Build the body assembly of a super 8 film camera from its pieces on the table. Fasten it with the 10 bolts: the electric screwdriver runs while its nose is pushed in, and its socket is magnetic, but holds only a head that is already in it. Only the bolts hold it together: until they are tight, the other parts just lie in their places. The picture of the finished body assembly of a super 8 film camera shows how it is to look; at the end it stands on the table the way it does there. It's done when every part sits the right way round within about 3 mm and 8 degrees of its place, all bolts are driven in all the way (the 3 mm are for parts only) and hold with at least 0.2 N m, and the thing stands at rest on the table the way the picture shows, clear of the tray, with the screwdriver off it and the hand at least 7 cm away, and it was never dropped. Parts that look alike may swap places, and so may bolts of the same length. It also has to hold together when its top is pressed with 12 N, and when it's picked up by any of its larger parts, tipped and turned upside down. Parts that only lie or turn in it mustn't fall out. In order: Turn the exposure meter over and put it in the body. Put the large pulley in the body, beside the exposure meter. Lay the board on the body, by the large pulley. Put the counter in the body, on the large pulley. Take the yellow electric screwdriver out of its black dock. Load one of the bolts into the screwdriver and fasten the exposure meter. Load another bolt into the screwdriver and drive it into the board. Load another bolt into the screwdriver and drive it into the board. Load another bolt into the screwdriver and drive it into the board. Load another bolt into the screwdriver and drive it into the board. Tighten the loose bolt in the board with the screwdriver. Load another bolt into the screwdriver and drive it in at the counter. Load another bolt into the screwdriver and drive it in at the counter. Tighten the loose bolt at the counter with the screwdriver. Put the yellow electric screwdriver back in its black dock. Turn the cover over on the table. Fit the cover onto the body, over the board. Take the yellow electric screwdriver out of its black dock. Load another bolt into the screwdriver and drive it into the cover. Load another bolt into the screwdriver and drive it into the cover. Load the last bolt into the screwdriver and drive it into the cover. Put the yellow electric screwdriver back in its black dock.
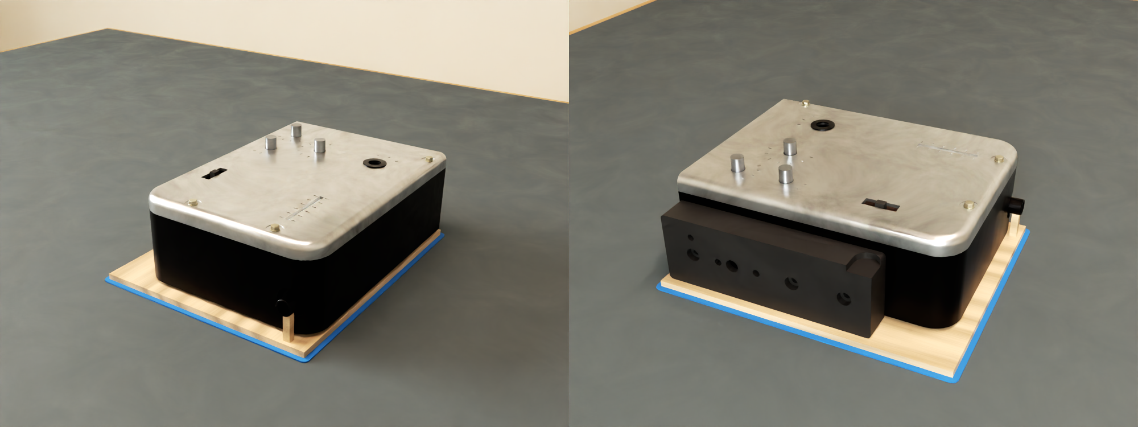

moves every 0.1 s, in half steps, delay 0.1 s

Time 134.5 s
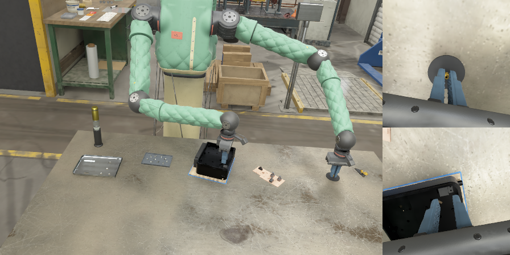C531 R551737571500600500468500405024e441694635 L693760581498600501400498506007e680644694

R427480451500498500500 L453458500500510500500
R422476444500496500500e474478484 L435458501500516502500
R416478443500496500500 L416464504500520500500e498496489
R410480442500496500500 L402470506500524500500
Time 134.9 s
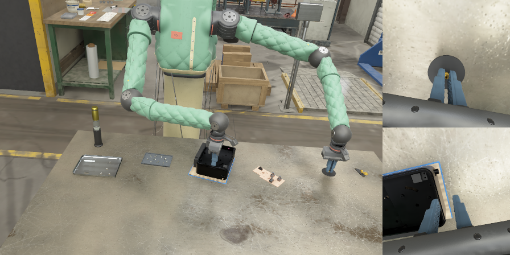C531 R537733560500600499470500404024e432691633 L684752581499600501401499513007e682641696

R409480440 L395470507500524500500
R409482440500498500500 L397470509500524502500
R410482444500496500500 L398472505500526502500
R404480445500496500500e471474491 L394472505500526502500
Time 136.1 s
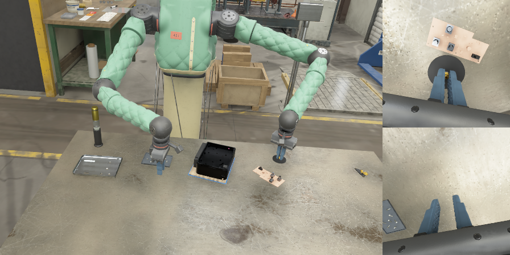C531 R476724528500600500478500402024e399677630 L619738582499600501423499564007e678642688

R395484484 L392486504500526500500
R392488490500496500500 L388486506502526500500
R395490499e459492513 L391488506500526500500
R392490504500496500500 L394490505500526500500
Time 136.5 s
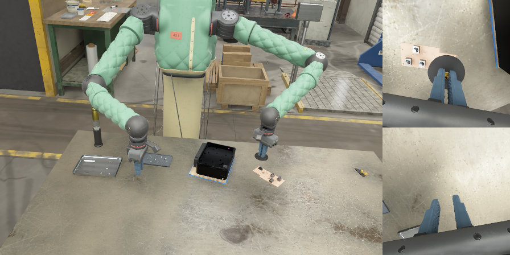C531 R454721524500600500481500402024e386673633 L596735583499600502436498577007e673646678

R392492512500496500500 L395494507500526500500e454524436
R390490516498496500500 L391494506500526502500
R393492521500496500500 L393494507500526502500
R395492523500496500500 L396496505500526500500
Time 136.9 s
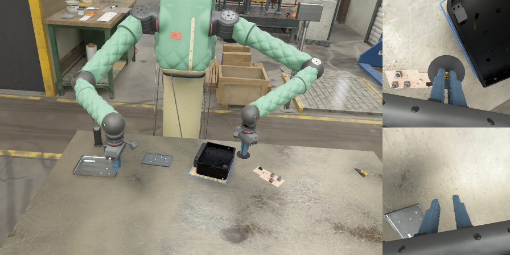C531 R431720526500600499484499401024e372672640 L573734583499600502452498588007e665650667

R396496529500496500500e454498533 L396500503500526500500
R395500533 L400504502500524500500
R397500535500496500500 L416512502500522500500
R397496533 L434518505498518500500
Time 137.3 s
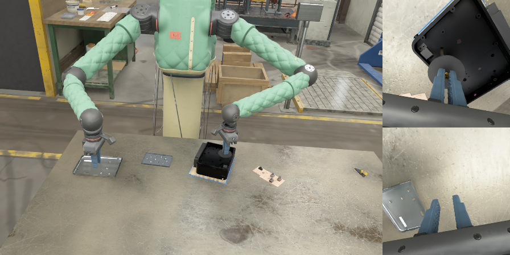C531 R409720531500600499486499401024e358671649 L551735584499600502470498595007e654655655

R401496536500496500500 L455522505498510502500e461518467
R406496539 L473522502500506502500
R406498543500496500500 L488516500
R405498549 L495512503
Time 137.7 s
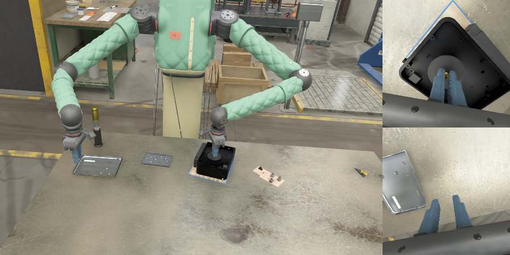C531 R388720539500600499489499401024e344669660 L541740584499600502479498598007e647658649

R406502553502498500500
R406502555502496500500 L502500502
R408500554500496500500e464494547
R408502556 L502498500
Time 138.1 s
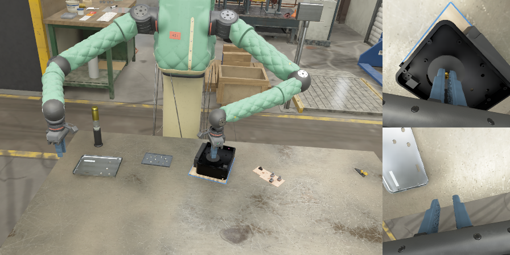C531 R367720549501600500492500400024e332665673 L540742584499600502479498598007e646660649

R421502550500498500500
R435500540
R453500529500498500500
R468500519
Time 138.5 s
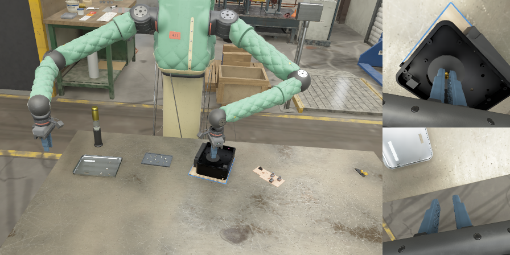C531 R349722559501600499493499400024e323662685 L540742584499600502479498598007e646660649

R484498511
hold
hold
hold
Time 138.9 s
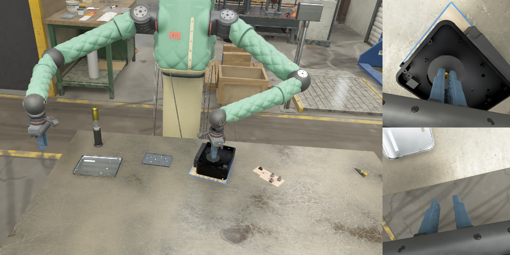C531 R345722561501600499494499400024e321661688 L540742584499600502479498598007e646660649

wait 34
L502500500500500498500
L502506500
L500510500
L500512500
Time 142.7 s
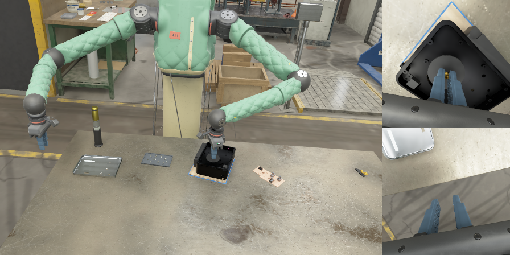C531 R345722561501600499494499400024e321661688 L540742584500600502479498598007e646660648

L500512498
L502512500
L502508502
L502504502
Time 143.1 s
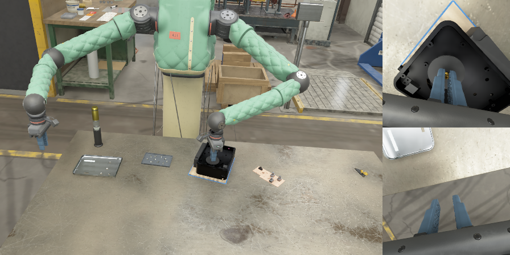C531 R345722561501600499494499400024e321661688 L540746583500600502479498598007e645661648

L502502502
L502502502
L502502502
hold
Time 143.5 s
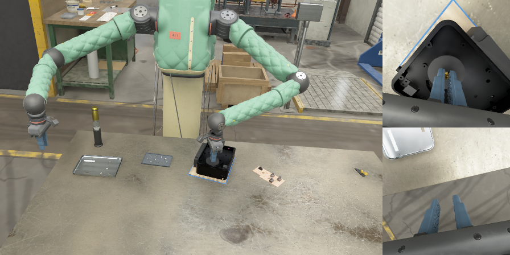C531 R345722561501600499494499400024e321661688 L540747583500600502479498598007e645662648

hold
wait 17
L502496500
hold
L502498500
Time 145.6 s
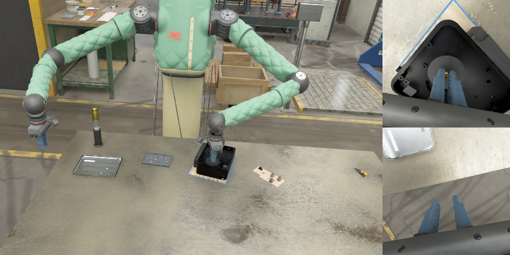C531 R345722561501600499494499400024e321661688 L540747583500600502479498598007e645662648

L502500502
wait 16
L504498501
hold
L504498501
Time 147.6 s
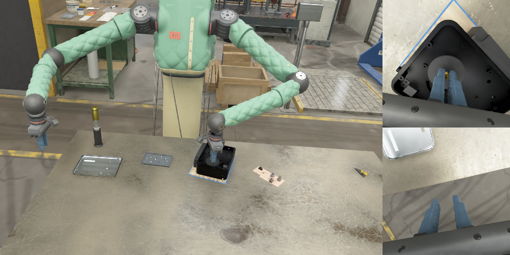C531 R345722561501600499494499400024e321661688 L540747583500600502479498598007e645662648

hold
L504500503
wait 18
L502500500500500500515
L502500500500500500509
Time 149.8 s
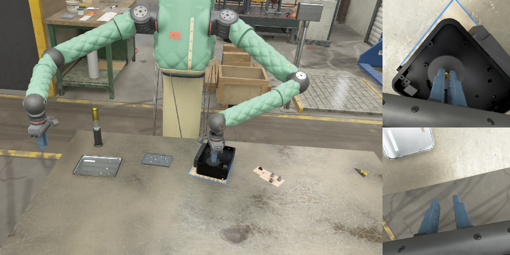C531 R345722561501600499494499400024e321661688 L540747583500600502479498598007e645662649

hold
hold
L502496502
L502492502
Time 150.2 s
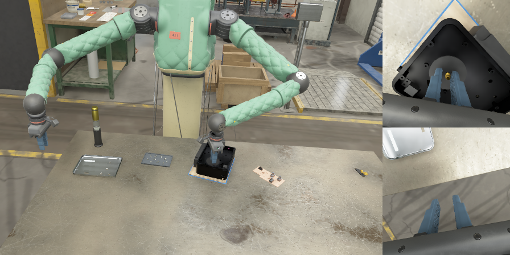C531 R345722561501600499494499400024e321661688 L540747583500600502479498598016e645662649

L502486502
L502478502
L500470502
L500466502
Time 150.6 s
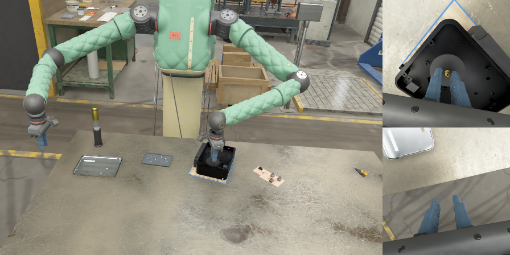C531 R345722561501600499494499400024e321661688 L540744583500600502479498598016e645661649

L502468502
L502472502
L502480500
L502488500
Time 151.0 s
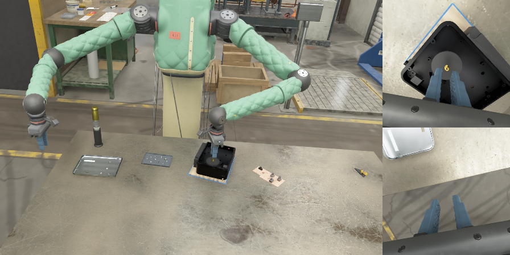C531 R345722561501600499494499400024e321661688 L540738583500600502479498598016e646659648

hold
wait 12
L502502502
L502506502
L502514502
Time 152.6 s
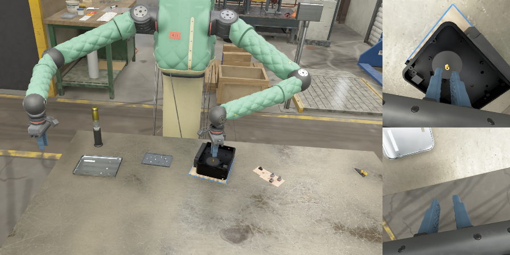C531 R345722561501600499494499400024e321661688 L540738583500600502479498598016e646659648

L502524502
L500528502
L499526504
L501518504
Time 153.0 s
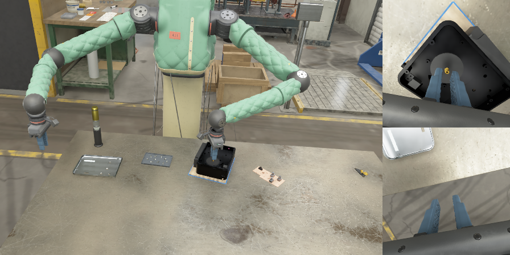C531 R345722561501600499494499400024e321661688 L540743583500600502479498598016e645661649

L504512503
L504506503
L502504502
hold
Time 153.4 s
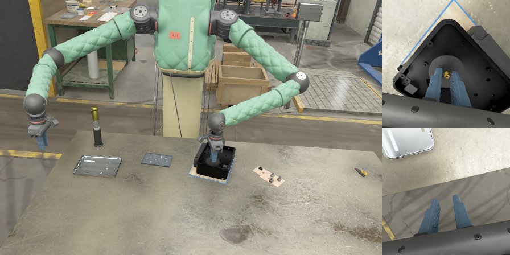C531 R345722561501600499494499400024e321661688 L540746583500600502479498598016e645662649

hold
L502498502500500500484
hold
hold
hold
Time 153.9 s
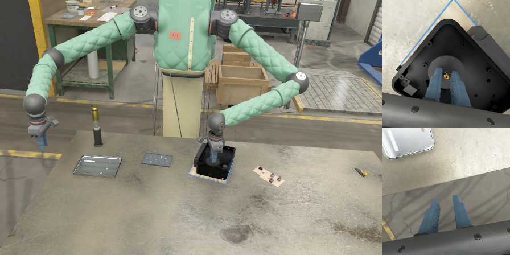C531 R345722561501600499494499400024e321661688 L540747583500600502479498598008e645663649

hold
hold
hold
hold
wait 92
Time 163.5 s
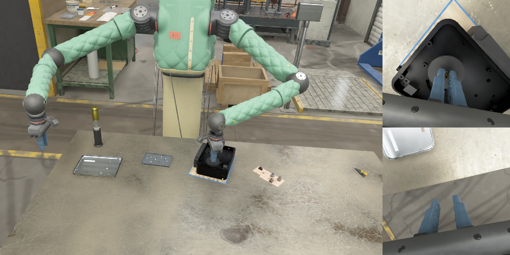C531 R345722561501600499494499400024e321661688 L540747583500600502479498598007e645663649

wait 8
L500496502
hold
L500496500
L500496500e489498490
L500498502
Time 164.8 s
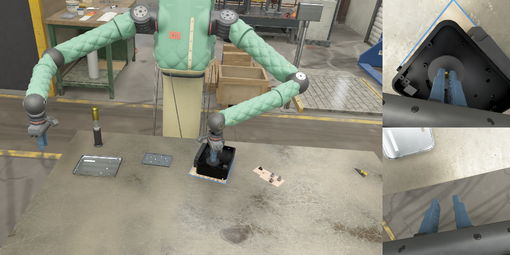C531 R345722561501600499494499400024e321661688 L540746583500600502479498598007e645663649

hold
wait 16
L502496500
hold
L504498501
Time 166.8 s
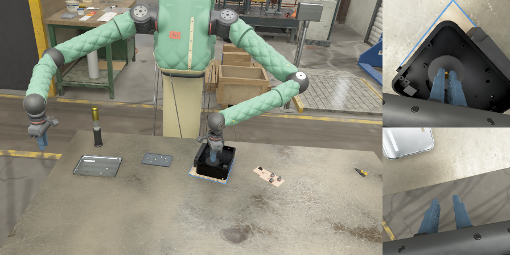C531 R345722561501600499494499400024e321661688 L539746583500600502479498598007e644662648

L502498500
L502498500
hold
hold
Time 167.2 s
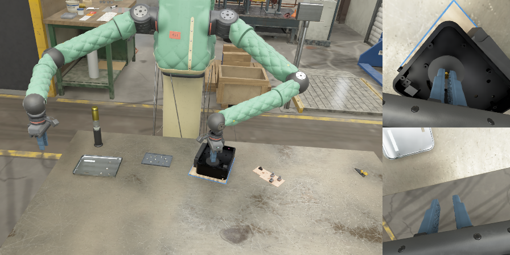C531 R345722561501600499494499400024e321661688 L539746583500600502479498598007e644662648

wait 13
L502498502498500500514
L502498502498500500509
hold
hold
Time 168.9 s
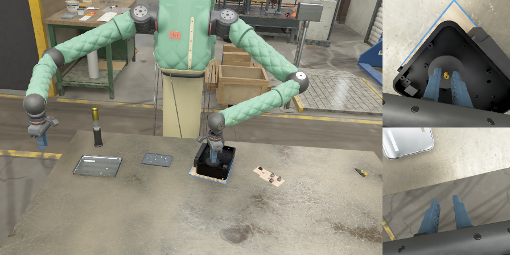C531 R345722561501600499494499400024e321661688 L539746583500600501479499598019e644662648

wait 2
L502496500
L502494502
L502488502
L502478502
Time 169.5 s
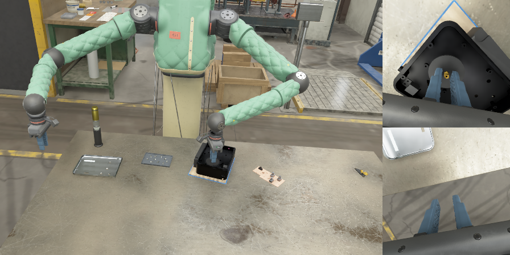C531 R345722561501600499494499400024e321661688 L539746583500600501479499598016e644662648

L502470502
L502466502
L504468503
L504474501
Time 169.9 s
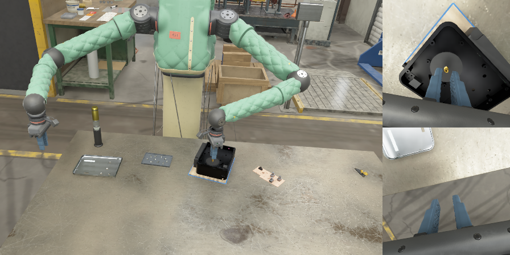C531 R345722561501600499494499400024e321661688 L540740583500600501479499598016e645660648

L504482501
hold
hold
hold
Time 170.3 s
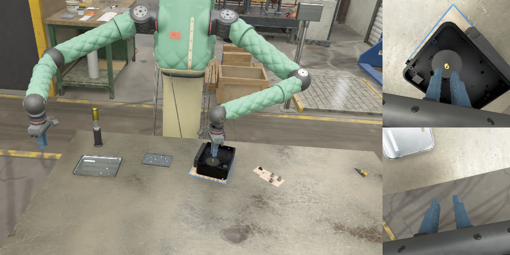C531 R345722561501600499494499400024e321661688 L540737583500600501479499598016e646658648

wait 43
L502498502500500502504
L510496500500498502500
L524496500500494500509
L547494498500490500500
L565492497500486500504e527486521
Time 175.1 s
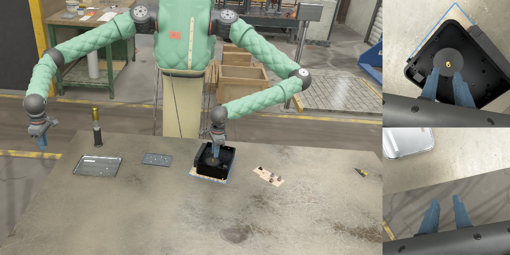C531 R345722561501600499494499400024e321661688 L542737582500600501477499597025e648658650

L584492494500480500500
L599494492500478500505
L605502491500478500500
L605506491500478500503
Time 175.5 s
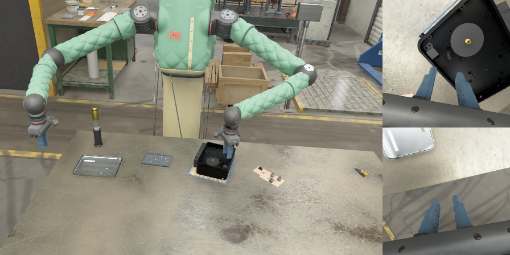C531 R345722561501600499494499400024e321661688 L559736581500600501465499594034e657654658

L603510493500476500500e533486536
L600512494500476500500
L603518493500478500500
L605522493500478500500
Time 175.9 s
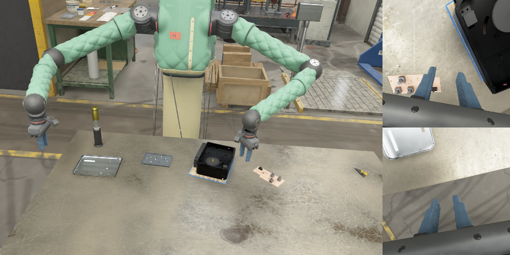C531 R345722561501600499494499400024e321662688 L580739579499600502449498586037e666651668

L604528495500478500500
L602528497500478500500e514494525
L588524496498480500500
L576520496498482500500
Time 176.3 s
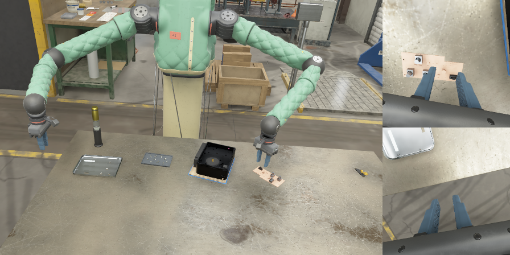C531 R345722561501600499494499400024e321661688 L602745577499600502436498577037e671649677

L553516499500488500500
L535508500500492500500
L518504501
L506500501
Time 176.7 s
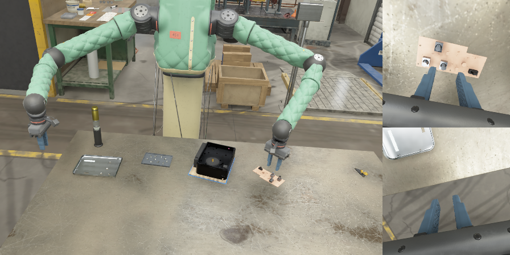C531 R345722561501600499494499400024e321661688 L615749577499600501429498570037e673648681

hold
L500496502
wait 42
L500498502500500500495
L500502502
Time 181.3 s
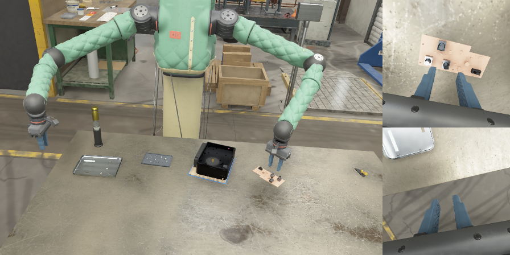C531 R345722561501600499494499400024e321661688 L616749577499600501428498570037e674648681

L500510502500500500495
L500520502
L500530500
L502534500
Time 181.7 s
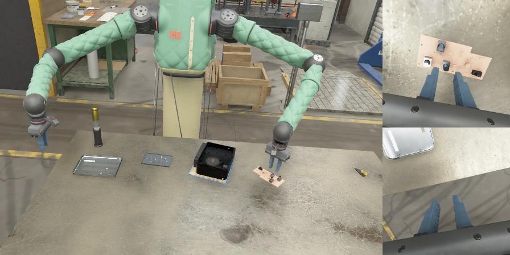C531 R345722561501600499494499400024e321661688 L615752577499600501428498570028e673649680

L502536502500502498500
L500526502
L500518502498500500503
L502510502
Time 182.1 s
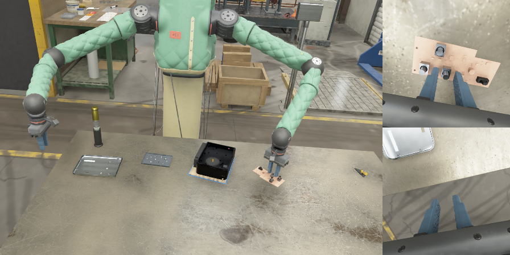C531 R345722561501600499494499400024e321661688 L615759577499600502429498570028e671652679

L502504502500500500497
L500500502
hold
L500498502500500500475
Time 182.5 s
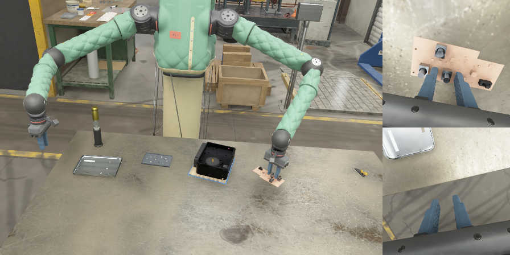C531 R345722561501600499494499400024e321661688 L616761577499600502429498570026e671653679

hold
hold
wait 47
L500494502
L500488502
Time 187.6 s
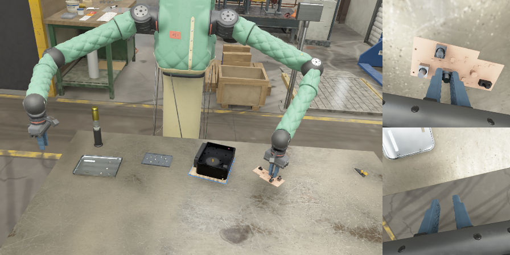C531 R345722561501600499494499400024e322661688 L616761577500600502429499570015e671653679

L498478502500498500500
L492466501500492500500e498490488
L479452505500484500500
R500498502 L463444512500474500500
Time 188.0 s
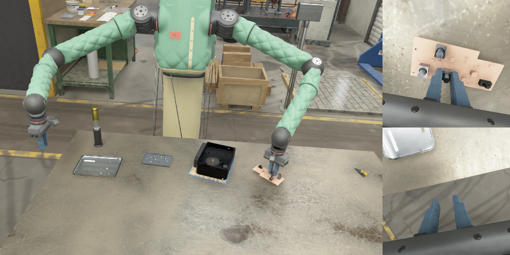C531 R345722561501600499494499400024e321661688 L615757577499600502427498568015e672651679

L448442522500462500500
L432442531500450500500
L423444534500444500500
L422446530500444500500
